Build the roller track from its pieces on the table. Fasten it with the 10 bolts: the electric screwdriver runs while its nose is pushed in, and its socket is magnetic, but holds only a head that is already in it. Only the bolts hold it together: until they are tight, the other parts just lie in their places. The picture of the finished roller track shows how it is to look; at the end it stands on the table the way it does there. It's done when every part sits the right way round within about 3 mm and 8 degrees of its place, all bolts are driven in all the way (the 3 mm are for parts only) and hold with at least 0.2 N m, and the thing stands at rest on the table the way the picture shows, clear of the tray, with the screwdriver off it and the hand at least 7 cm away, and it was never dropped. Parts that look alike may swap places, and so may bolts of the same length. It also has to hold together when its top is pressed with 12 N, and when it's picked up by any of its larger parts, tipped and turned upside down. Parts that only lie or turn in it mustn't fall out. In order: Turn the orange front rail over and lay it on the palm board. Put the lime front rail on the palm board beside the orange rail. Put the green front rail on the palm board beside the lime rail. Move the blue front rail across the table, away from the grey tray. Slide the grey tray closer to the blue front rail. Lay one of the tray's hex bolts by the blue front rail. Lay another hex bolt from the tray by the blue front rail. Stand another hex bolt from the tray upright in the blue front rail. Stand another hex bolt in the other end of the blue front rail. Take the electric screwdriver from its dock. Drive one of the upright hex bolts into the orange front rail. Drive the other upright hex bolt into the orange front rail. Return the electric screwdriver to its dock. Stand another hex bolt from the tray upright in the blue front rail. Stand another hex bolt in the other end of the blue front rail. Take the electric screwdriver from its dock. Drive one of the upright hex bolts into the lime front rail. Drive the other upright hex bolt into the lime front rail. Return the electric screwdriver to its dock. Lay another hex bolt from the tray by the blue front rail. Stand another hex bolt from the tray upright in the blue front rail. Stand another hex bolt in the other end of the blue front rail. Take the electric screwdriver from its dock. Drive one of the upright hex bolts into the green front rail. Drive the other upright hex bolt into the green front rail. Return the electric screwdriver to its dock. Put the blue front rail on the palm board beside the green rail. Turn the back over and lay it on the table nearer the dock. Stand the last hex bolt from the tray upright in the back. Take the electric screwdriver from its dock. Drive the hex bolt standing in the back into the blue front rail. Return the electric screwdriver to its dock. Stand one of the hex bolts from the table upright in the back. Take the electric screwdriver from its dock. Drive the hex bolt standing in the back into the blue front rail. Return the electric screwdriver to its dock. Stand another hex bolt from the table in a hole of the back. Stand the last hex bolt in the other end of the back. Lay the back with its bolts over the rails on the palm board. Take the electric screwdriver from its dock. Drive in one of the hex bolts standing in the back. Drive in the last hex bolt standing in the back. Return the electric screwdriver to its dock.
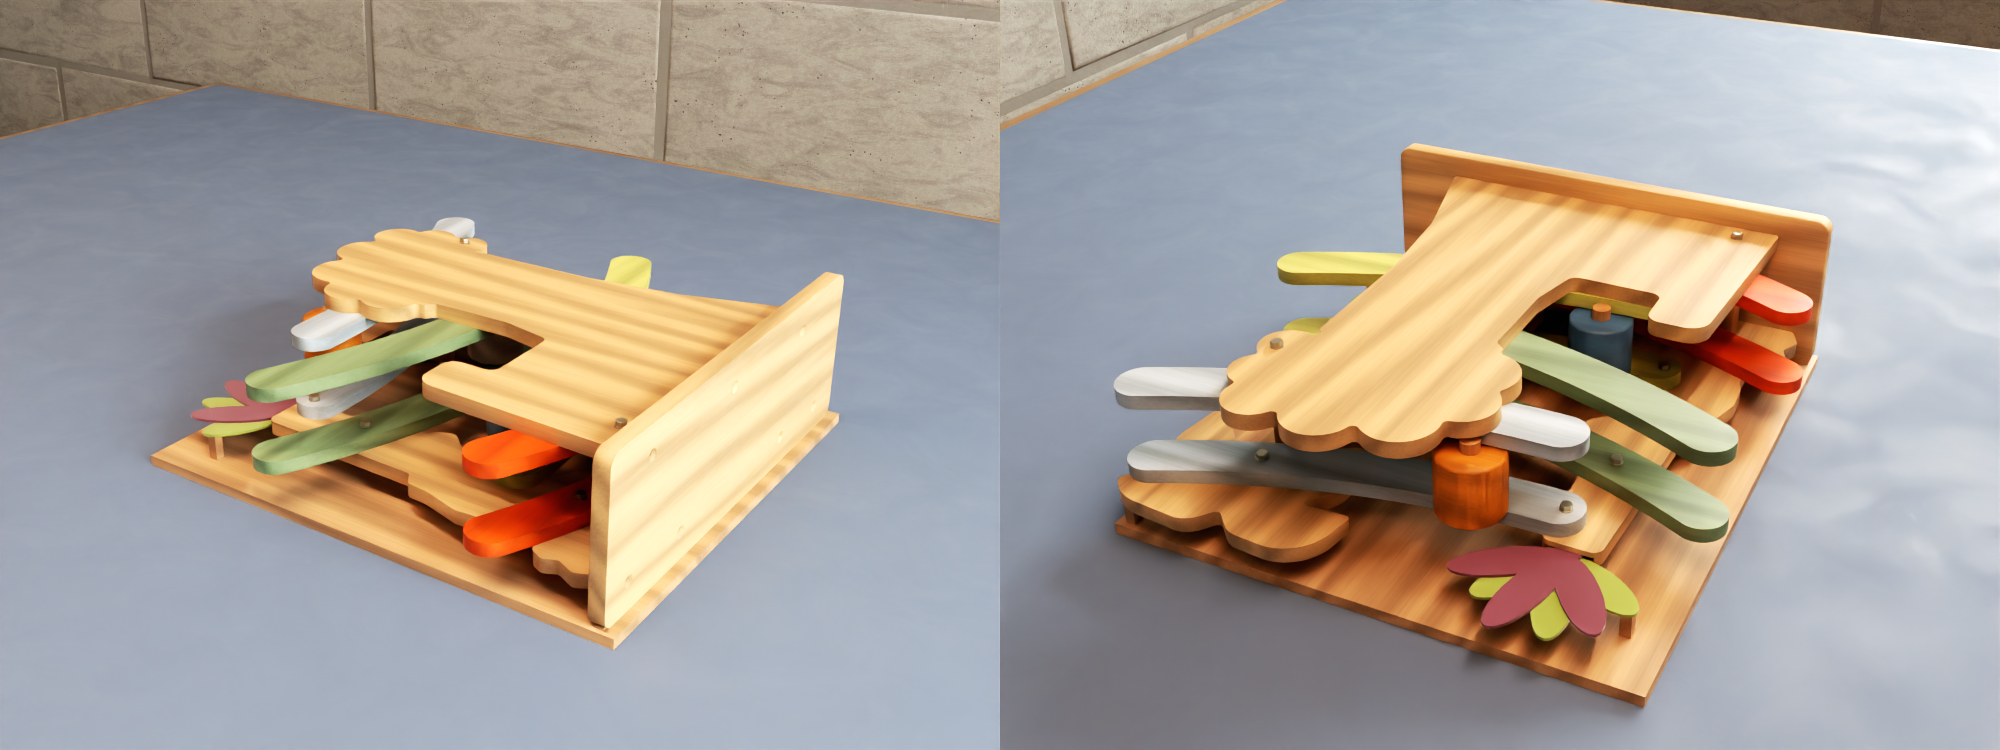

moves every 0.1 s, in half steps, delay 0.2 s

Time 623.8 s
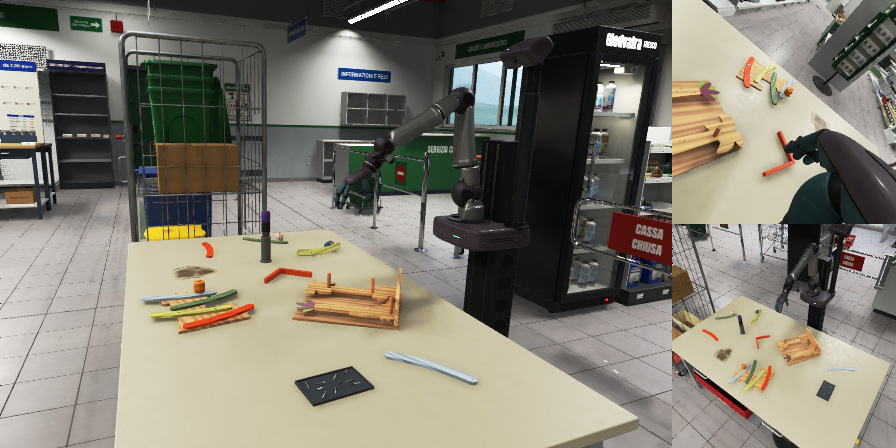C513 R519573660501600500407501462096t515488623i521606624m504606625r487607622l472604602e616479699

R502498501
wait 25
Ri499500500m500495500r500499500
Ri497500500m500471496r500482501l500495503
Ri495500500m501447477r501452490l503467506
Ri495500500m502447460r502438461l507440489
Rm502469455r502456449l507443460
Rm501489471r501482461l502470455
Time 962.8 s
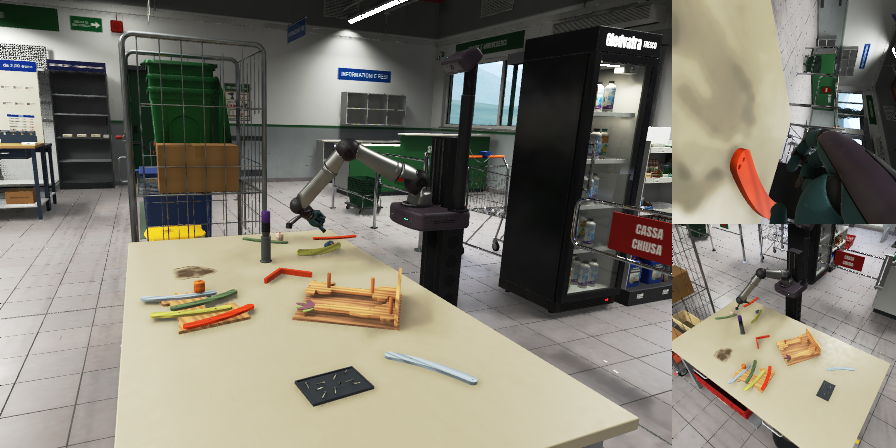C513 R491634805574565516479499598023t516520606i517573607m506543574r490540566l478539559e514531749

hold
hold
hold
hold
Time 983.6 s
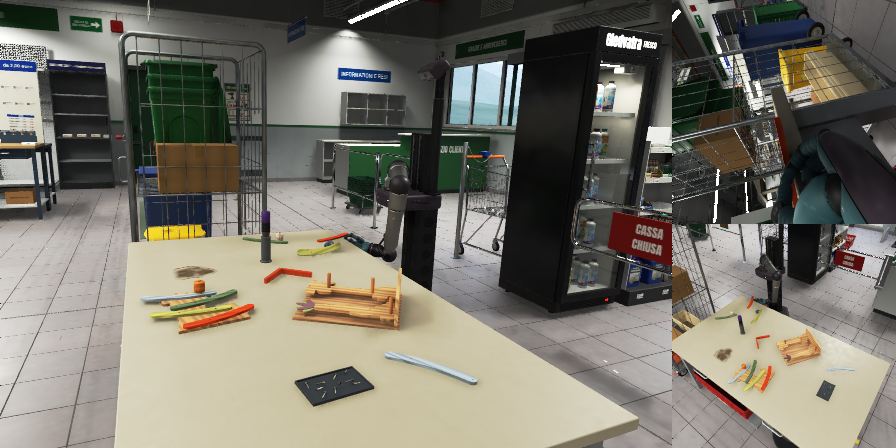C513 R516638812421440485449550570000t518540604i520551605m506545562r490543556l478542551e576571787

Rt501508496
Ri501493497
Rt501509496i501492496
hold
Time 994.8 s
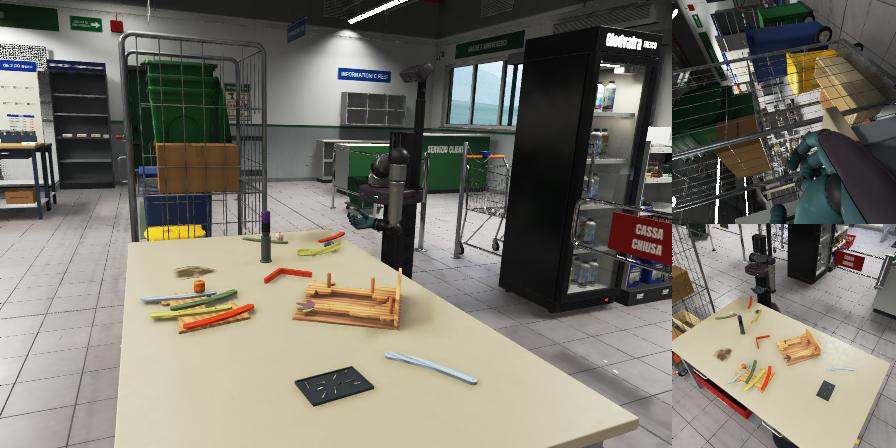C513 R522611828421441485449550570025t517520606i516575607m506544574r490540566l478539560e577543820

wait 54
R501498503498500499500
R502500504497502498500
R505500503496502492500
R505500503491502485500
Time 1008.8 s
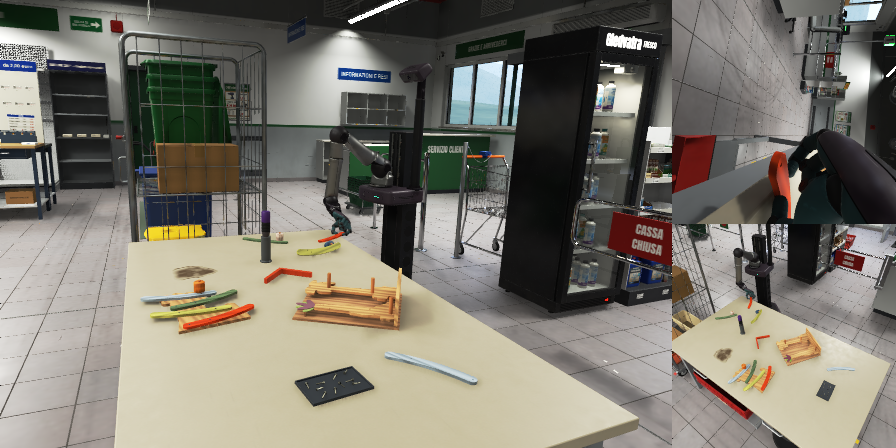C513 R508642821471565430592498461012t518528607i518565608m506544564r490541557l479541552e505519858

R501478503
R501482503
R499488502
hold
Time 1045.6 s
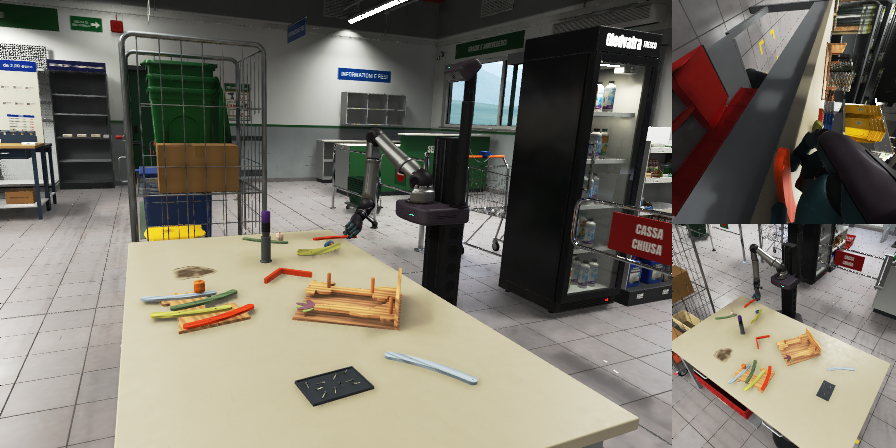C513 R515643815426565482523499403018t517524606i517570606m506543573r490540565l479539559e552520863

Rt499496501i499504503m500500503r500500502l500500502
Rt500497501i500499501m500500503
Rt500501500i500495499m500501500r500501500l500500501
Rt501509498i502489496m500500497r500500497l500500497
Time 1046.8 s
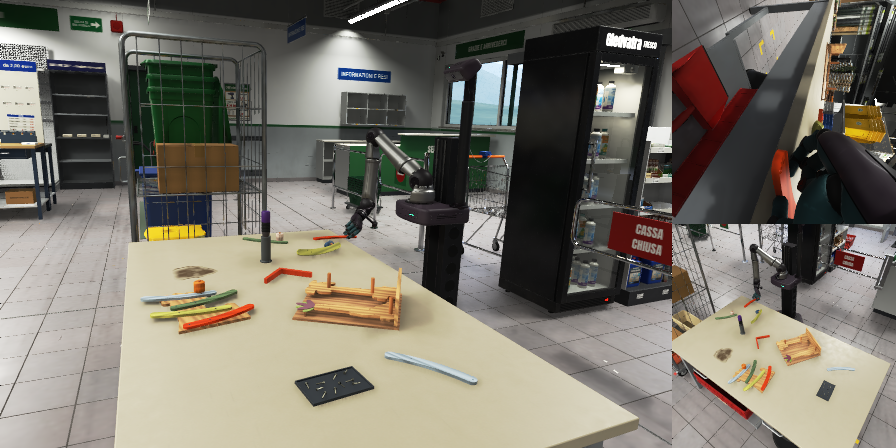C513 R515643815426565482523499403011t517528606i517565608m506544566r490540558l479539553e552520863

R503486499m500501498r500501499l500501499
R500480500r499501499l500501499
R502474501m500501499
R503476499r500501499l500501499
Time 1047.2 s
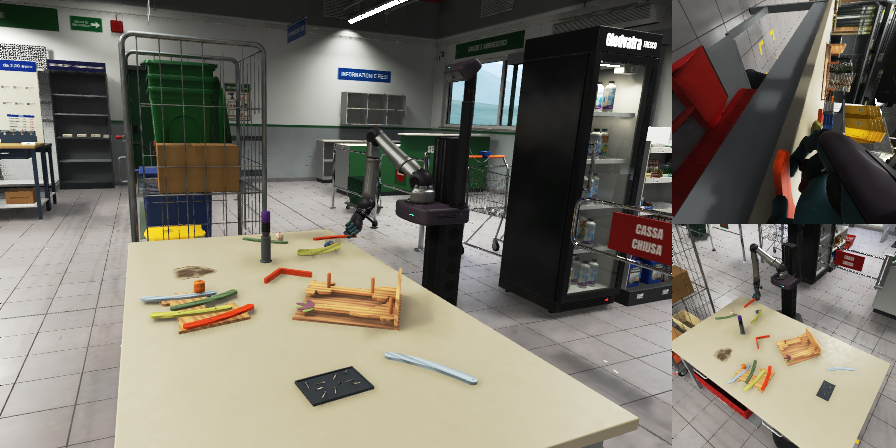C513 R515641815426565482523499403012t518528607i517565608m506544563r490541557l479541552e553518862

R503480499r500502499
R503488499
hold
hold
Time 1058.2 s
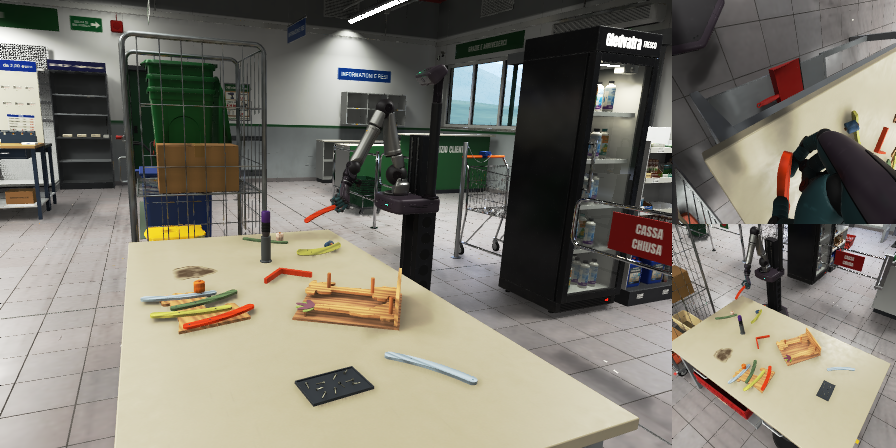C513 R500611841425565511539557428012t517528607i517565608m506545563r490543556l478542550e564484876

R530516443525496521500
R533522443525498524500
R535532444526498529500
R535540447527500532500
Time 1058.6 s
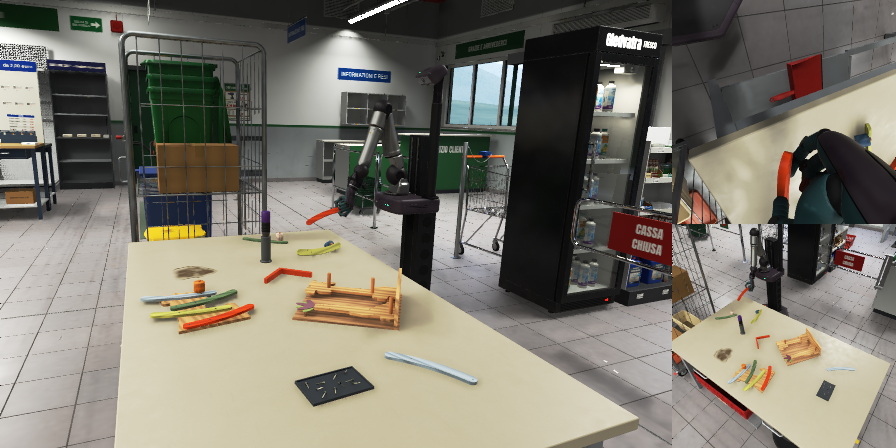C513 R504613830417552519532574441012t517528607i517565608m506545563r490543556l478542550e557486868

R537546450527500532500
R538552453526502534500
R537558458524502533500
R534562463522502531500
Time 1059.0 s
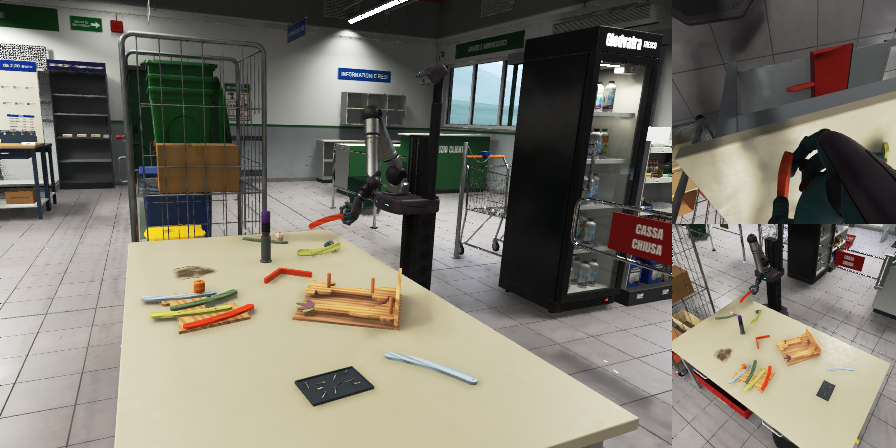C513 R510620821409532526518587454012t517528607i517565608m506545563r490543556l478542550e542496849

R528560473520502525500
R519556482518500519500
R509550489519500515500
R504542493520500513500
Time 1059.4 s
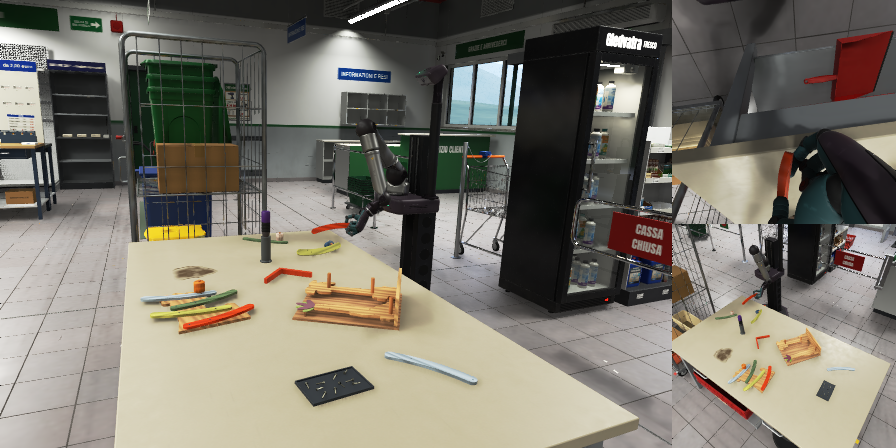C513 R515630815406514530503594466012t517528607i517565608m506545563r490543556l478542550e537513826

R501534498524498511500e499562447
R502526501528498511500
R501518503533498512500
R502512501536498514500
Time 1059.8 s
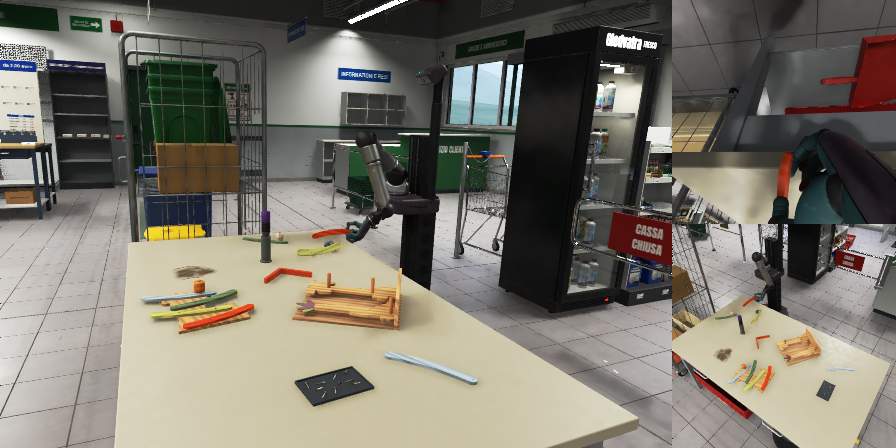C513 R515636814405503531496598479012t517528607i517565608m506545563r490543556l478542550e537524816

R502508501539498516500
R502506504541498517500
R502504504541498517500i502489494
R502502504541498517500e520558463
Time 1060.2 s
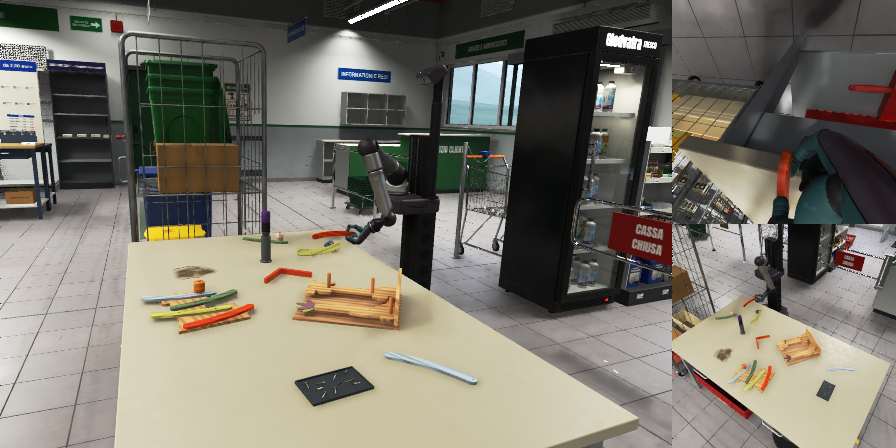C513 R515637814405487528487599502012t517528607i518564608m506545563r490543556l478542550e540533807

R502502504541498517500
R501502506541498517500
R501504506540498519500
R499504504540498519500
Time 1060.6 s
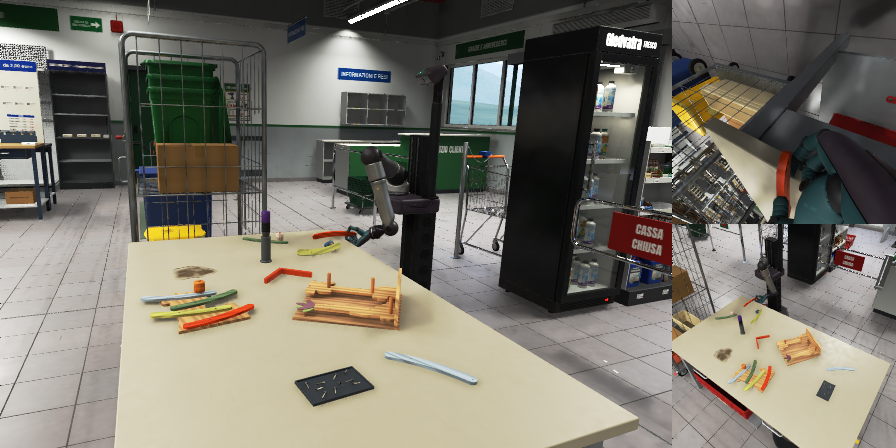C513 R515637814407473523478595523012t517528607i518564608m506545563r490543556l478542550e543541803

R501504503540498519500
R501504503540498519500
R502504504542498520500e542562473
R502506504542498520500e555560471
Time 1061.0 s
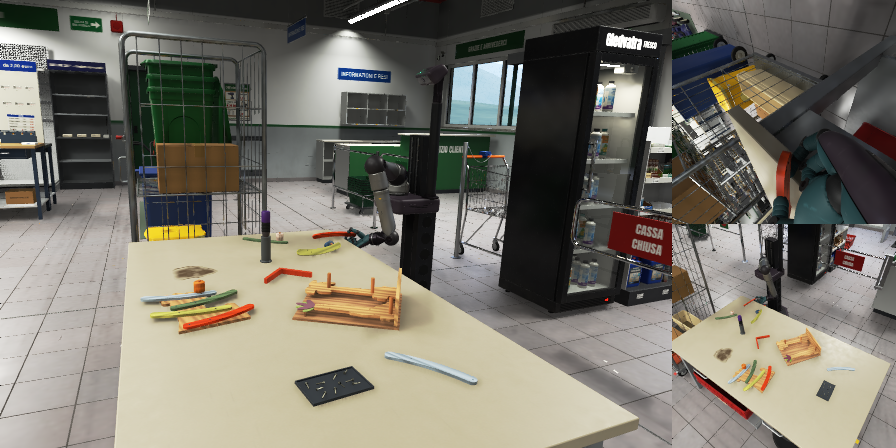C513 R515638814411457512467582547012t517528607i518564608m506545563r490543556l478542550e549553796

R502506504540498519500e567560470
R501506503540498519500e571560472
R499506504540498519500e572562478
R499508504540498519500e570566484
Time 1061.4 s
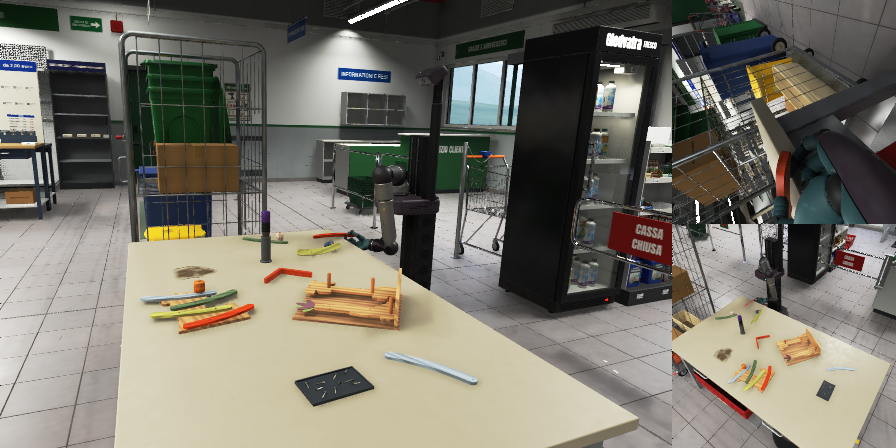C513 R516638814416445499458563565012t517528607i518564608m506545563r490543556l478542550e559564791

R499508504537498517500e567564489
R501506503533500515500e562556493
R499508504526500512500e550548497
R498506503518500509500e539536499
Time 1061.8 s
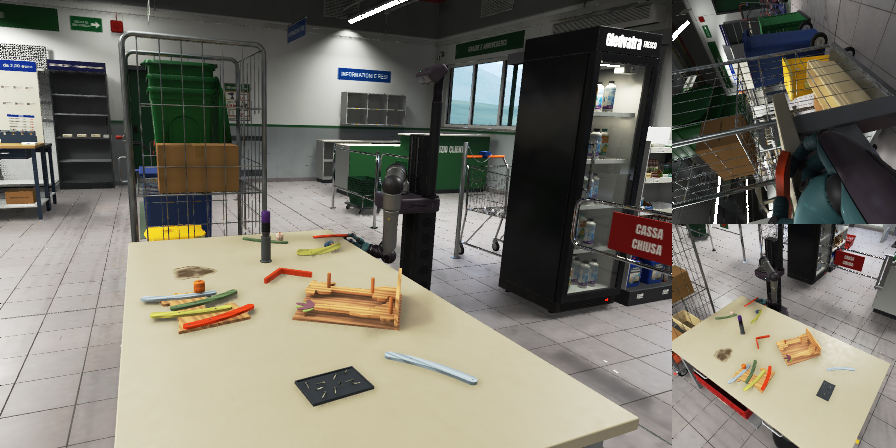C513 R516639813422439486452544576012t517528607i518564608m506545563r490543556l478542550e568572789

R498504503e529522500
hold
Re516504498
hold
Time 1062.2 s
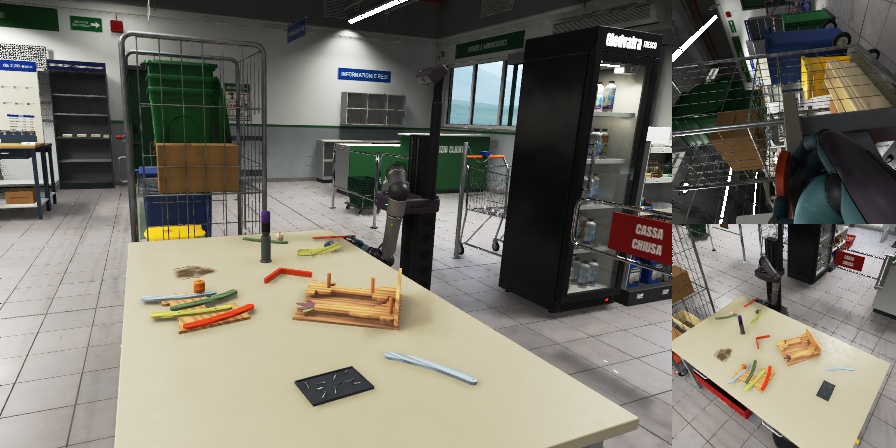C513 R516641813425437479450534580012t517528607i518564608m506545563r490543556l478542550e576580788

hold
Ri502489495
hold
hold
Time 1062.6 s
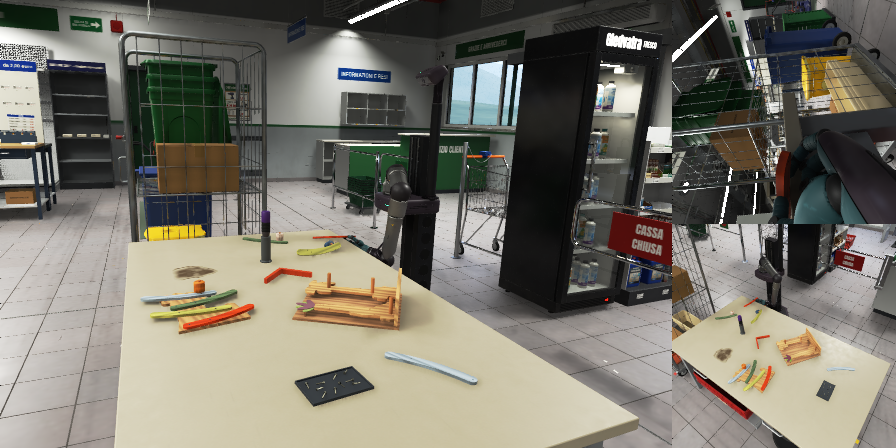C513 R516641813425437479450534580012t517528607i518564608m506545563r490543556l478542550e577580788

Rt501510495
Rt501508497i502491496
Rt500503499i500496499
Rt500499500i500501500
Rt499497500i499503500
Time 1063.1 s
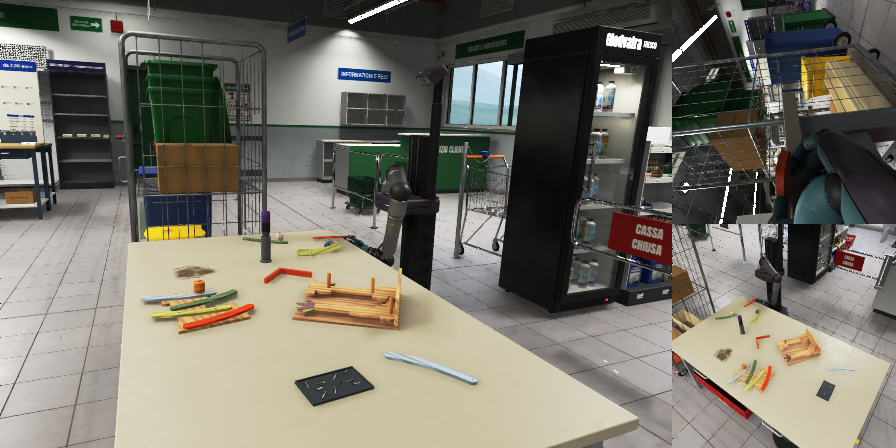C513 R516641813425437479450534580012t517528607i518565608m506545563r490543556l478542550e577580788

Rt499495501i499504500
hold
Rt500498500i500503500m500500501r500499501l500500501
Rt501500499m500499505r500498504l500499503
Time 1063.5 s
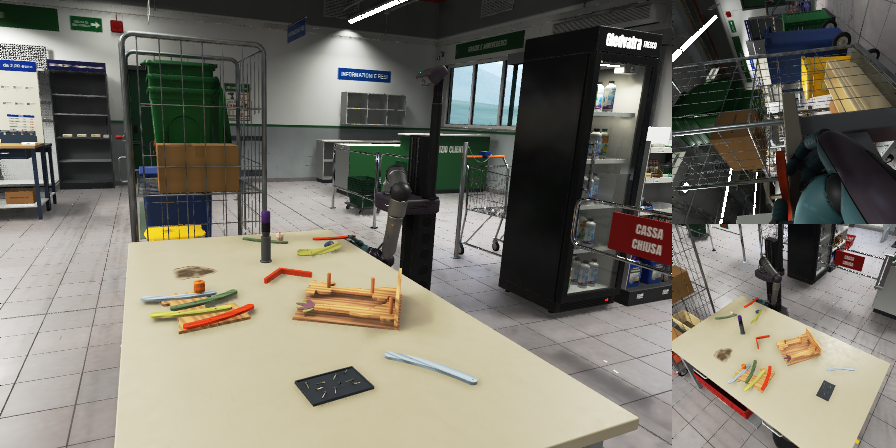C513 R516641813425437479450534580018t516523608i517568608m506545563r490543556l478542550e577580788

Rt500497499i499504500m500498507l501497504
Rt500497499m500498508r500498506l500499504
Rm500500506r500500504l500499502
Rm500501504r500500504l500500502
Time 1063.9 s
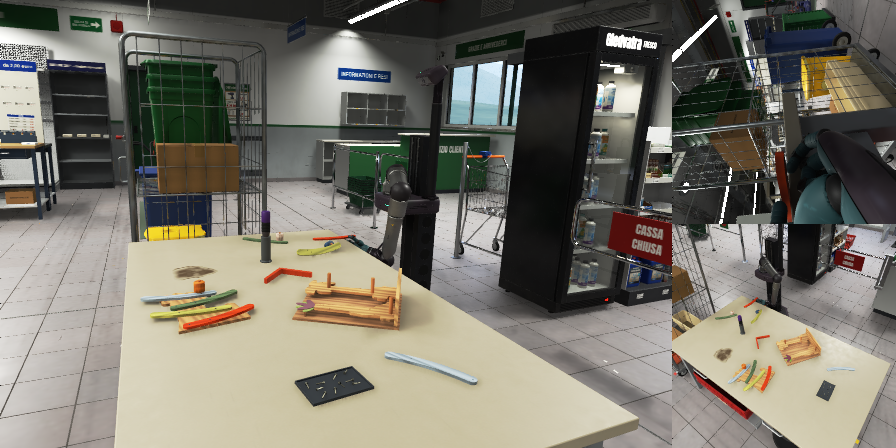C513 R516641813425437479450534580022t516521607i516572608m506543570r490541560l478539554e577580788

R502500501r500500502
R507500504r500500502l501500502
R514502507m500500501r500500502
R529506514l501500502
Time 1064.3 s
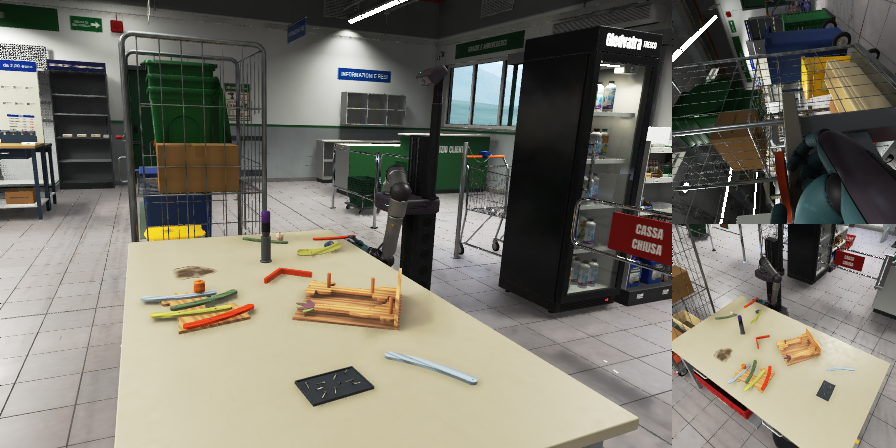C513 R516641813425437479450534580023t516520606i516573608m506544574r490541564l478539556e577580788

R541512517r500499501l500500502
R551514524e539518502
R556516527e557522504
R558516531
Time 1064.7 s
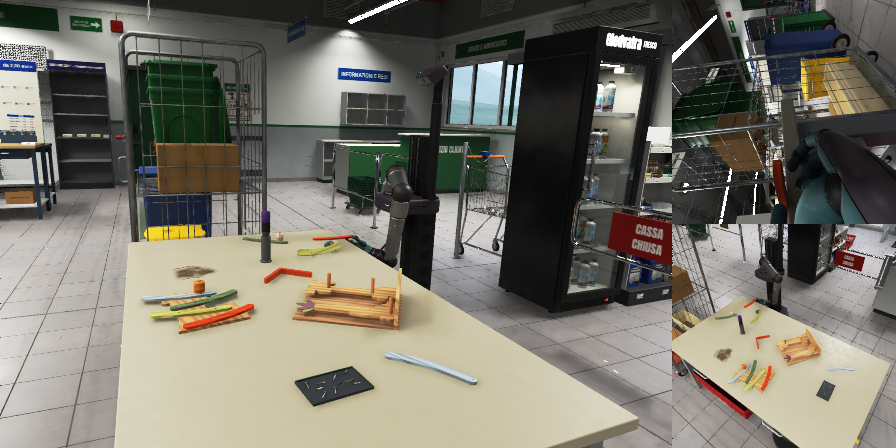C513 R522642816425437479450534580023t516520606i516573608m506544574r490540566l479539559e581582788

R560514530
R556514527
R552514522e545518508
R541512517e549516509
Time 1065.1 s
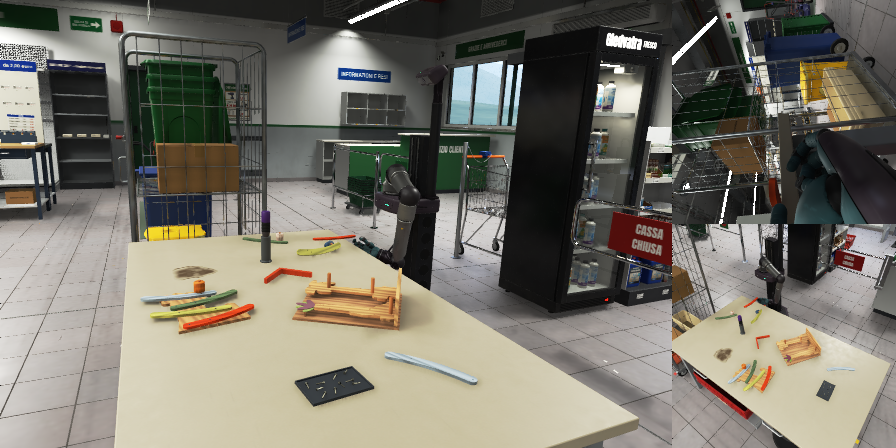C513 R532645821425437479450534580023t516520606i516573608m506544574r490540566l478539559e589585789

R530508513500500500500e547512509
R516504508
hold
hold
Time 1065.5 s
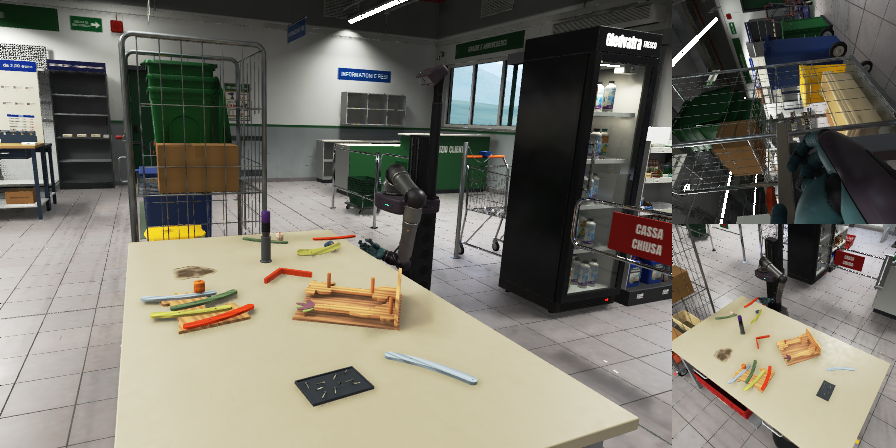C513 R538647823425437479450534580023t516520606i516573608m506544574r490540566l478539559e595587790

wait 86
R502500501497500501500
R504498501496502502500
R507496497489504505500
R511494495482504510500
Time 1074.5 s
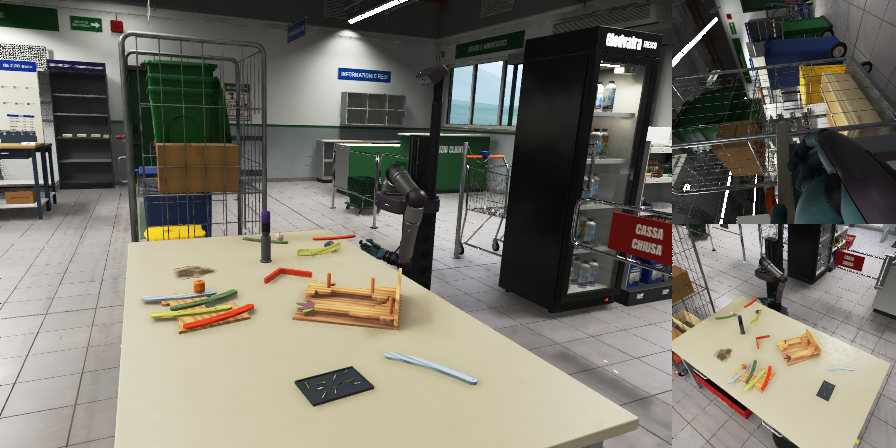C513 R538647823425437480450534580023t516520606i516573608m506544574r490540566l478539559e597587791

R513492492472506513500
R514490490466508516500
R512488489462510518500
R509488489458510520500
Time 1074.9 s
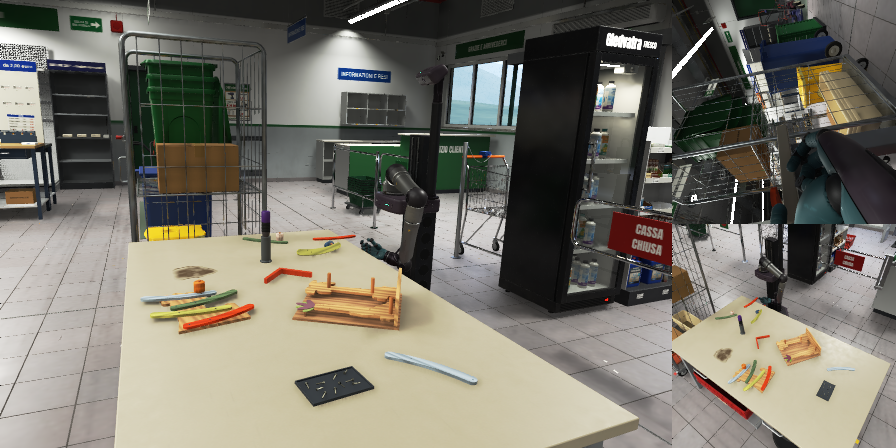C513 R540646822428431489450540577023t516520606i516573608m506544574r490540566l478539559e597586790

R508486488458510520500
R508484488460510521500
R508482488460510521500
R506480487460510521500
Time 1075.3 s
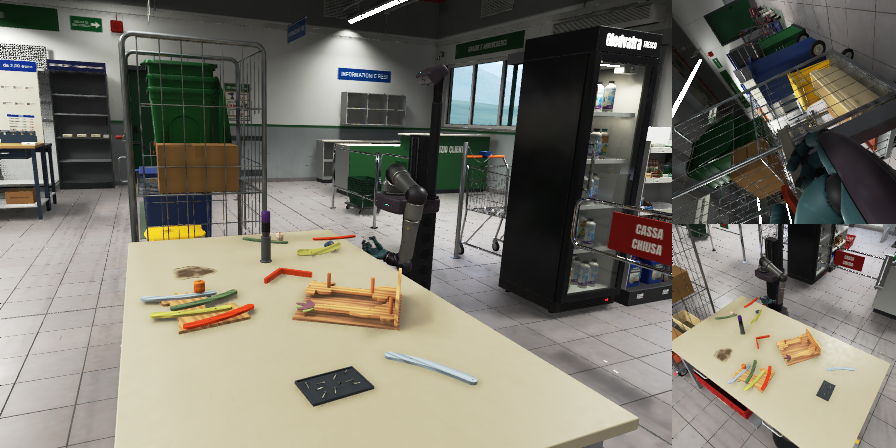C513 R542644821437423511449552569023t516520606i516573608m506544574r490540566l478539559e596582789

R504480486459510523500
R504480486460510524500
R503480485460510524500
R502478487463510524500
